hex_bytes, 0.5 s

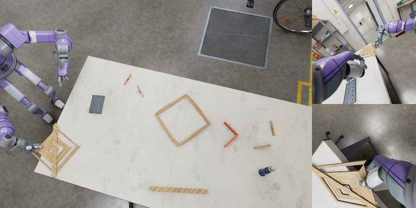R -871 1688 413, 99 13 3, -12 99 -8, 0, tips 16 38 125, 21 53 126, 4 54 126, -13 53 122. L -704 1525 866, -1 98 -21, 8 21 97, 0, tips 32 -78 95, 29 -110 122, 6 -40 64, -10 -38 59. Base. Camera 1689, -3 92 40, 100 3 0

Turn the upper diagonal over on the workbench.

800800800800800800DDA80075C8068108B78077FF8738037FE87E801800800800800800800FFF800800800800800800800800800800800800800800800
